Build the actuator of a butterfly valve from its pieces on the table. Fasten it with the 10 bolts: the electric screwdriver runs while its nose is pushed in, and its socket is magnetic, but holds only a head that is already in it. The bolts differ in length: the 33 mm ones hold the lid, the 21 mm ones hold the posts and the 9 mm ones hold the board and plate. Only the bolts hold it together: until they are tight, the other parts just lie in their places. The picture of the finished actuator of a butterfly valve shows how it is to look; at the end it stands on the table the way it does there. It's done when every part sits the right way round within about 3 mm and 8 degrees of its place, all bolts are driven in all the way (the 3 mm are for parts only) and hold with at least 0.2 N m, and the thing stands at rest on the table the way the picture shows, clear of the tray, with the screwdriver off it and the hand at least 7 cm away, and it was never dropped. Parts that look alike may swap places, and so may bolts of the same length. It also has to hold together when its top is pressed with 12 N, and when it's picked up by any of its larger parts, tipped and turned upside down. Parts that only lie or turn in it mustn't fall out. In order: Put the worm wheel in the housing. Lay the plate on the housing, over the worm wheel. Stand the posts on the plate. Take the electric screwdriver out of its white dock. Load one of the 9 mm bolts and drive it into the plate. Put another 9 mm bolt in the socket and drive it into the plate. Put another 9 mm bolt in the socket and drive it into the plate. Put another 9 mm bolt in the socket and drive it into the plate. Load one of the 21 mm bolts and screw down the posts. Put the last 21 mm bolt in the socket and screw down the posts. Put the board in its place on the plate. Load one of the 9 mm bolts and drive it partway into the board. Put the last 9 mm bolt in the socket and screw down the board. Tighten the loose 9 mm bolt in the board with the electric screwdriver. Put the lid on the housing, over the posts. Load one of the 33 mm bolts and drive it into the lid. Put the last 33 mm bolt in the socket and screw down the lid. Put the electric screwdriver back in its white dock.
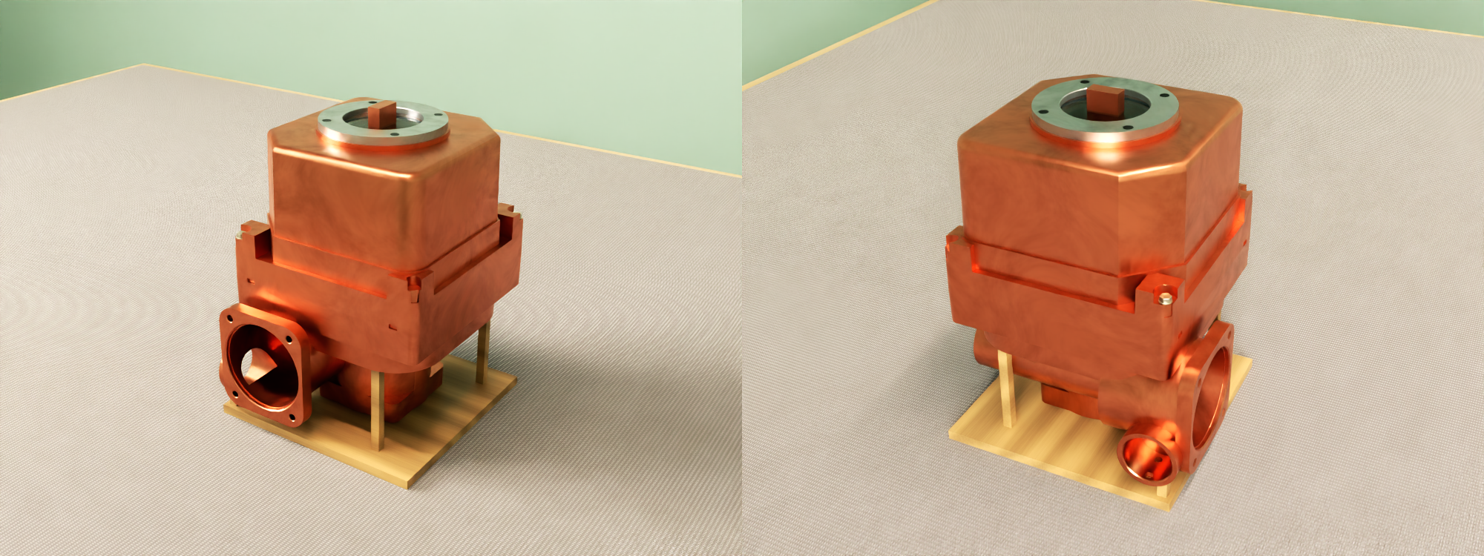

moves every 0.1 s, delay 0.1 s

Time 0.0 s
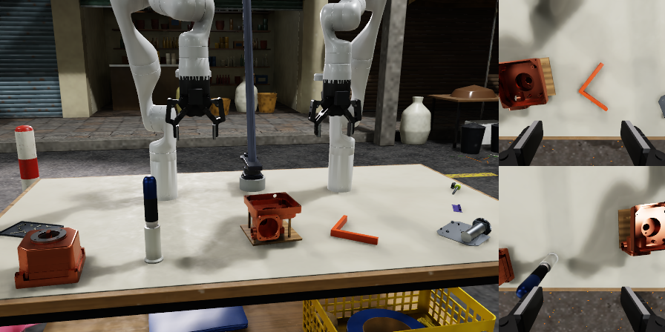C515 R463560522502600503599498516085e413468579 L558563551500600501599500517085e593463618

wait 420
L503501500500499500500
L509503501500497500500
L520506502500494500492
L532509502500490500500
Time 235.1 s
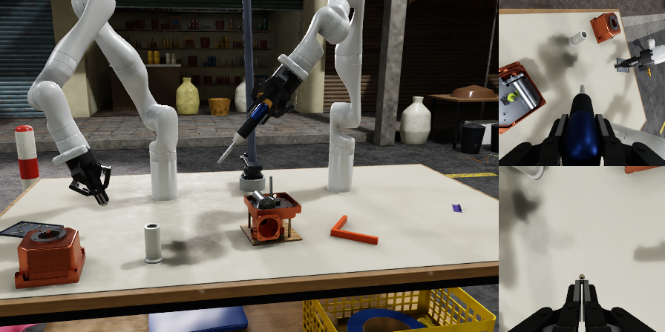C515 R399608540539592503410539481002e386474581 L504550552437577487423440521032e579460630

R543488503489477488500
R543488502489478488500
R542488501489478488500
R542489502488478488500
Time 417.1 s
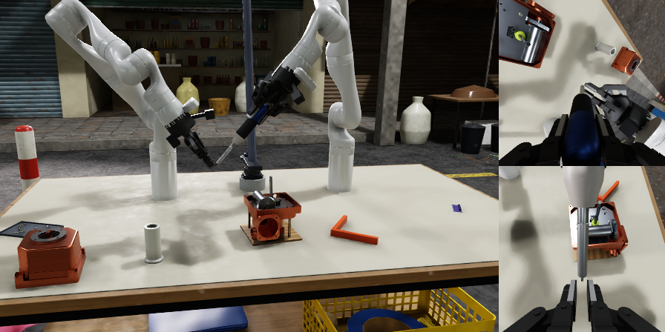C515 R470580547560580506515497401012e367483583 L503550552438578488443445439032e565461633

R473484497504505501500 L500499500500500499500
R470498498508511503500 L500498500501500497500
R467510501512517505500 L498496500501500494500
R463516502514521506500 L497494500502500489500
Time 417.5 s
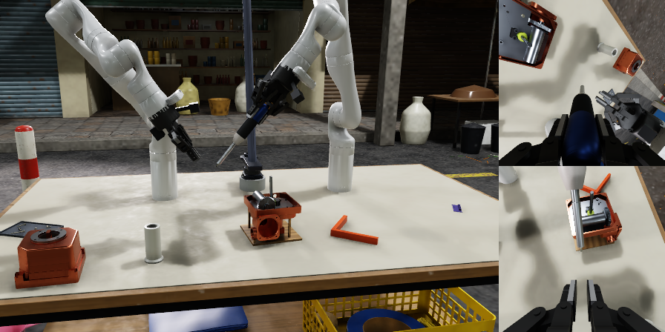C515 R458577546557582506499507400012e364481592 L503549552442581489440449438032e564461633

R461517503515522507503 L496492500503500484500e475506499
R461518503515523507503 L496491500504500479500
R463517503513523507503e506492511 L495490500504500477500
R465515503512521507496 L495490500504500476500
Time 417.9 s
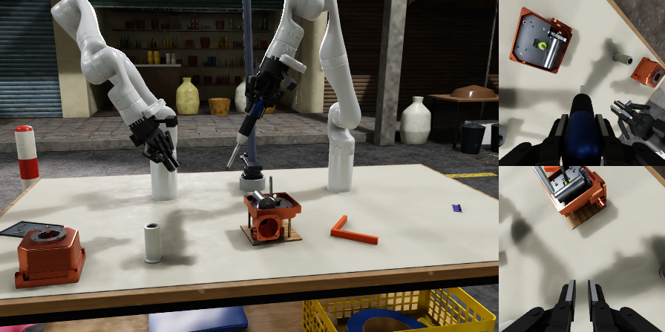C515 R444584547552585505469525408015e365478597 L501546552463593492430467436032e555464632

R466514502511520507500 L496491500504500477500e462520479
R464516500512522507500 L496496500504500479500
R462517500512523507500 L496504499503500482500
R461518501512524508500 L497520499502500489500
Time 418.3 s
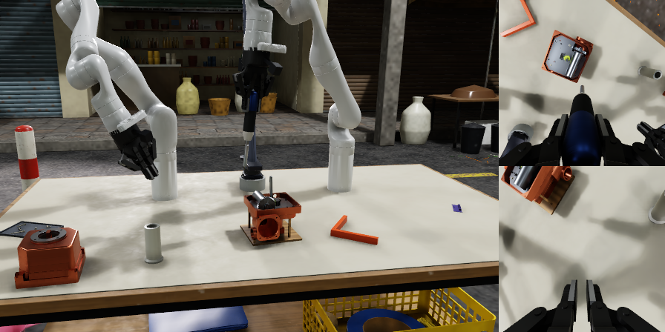C515 R427592547545589505436536432011e368476600 L499544551498600497424497435032e535474623

R461517503511524508500 L499533499501500495500
R461517503511525508500 L502538500501500499500
R461517502511525508503 L501535502
R461516502510525508503 L501525501
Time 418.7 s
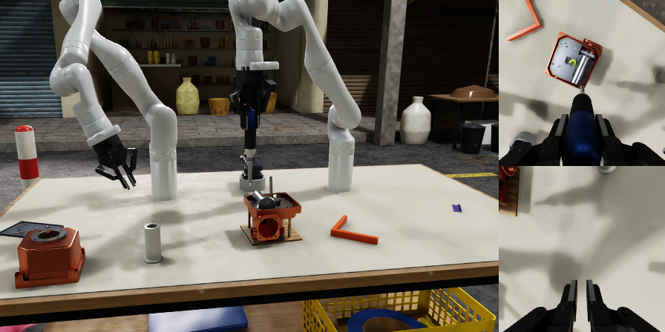C515 R410599547537593506413537466011e370475600 L499559551502600499424501435032e531477623

R461516502510525508503 L500516500
R461516502509525508496e498502495 L500507500
R461516503509525507500
R460516503508526507500
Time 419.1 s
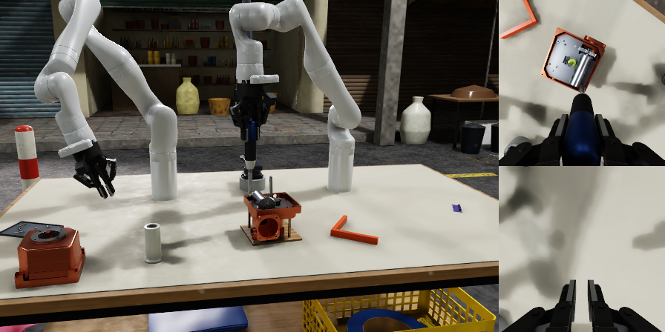C515 R395606547531595506405531501014e370475598 L499564552502600499424501435032e531477623

R460517502508526508500
R461517502508525508500
R461516501507526508500
R461516502507526508500
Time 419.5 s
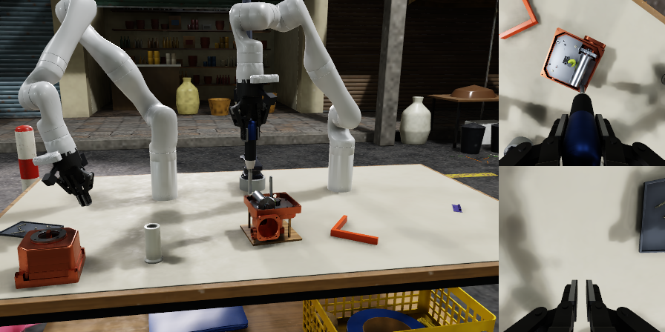C515 R377613548524597508410519540010e369477594 L499563552502600499424501435032e531477623

R461516502507526508500
R463516502506525507500
R466514501505523507500
R472512501504520506500
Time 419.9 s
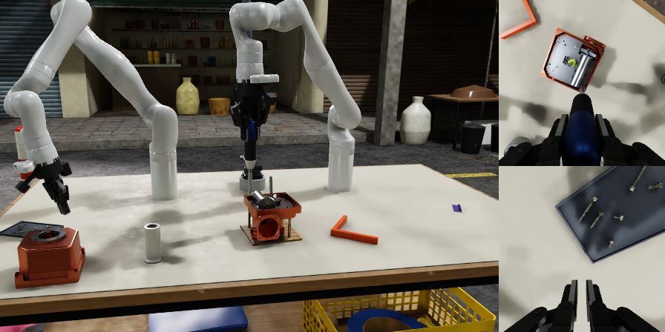C515 R358621549516598510434504575010e366482587 L499563552502600499424501435032e531477623

R478510501503516505500
R484507501502510504500
R491504501501506502500
hold
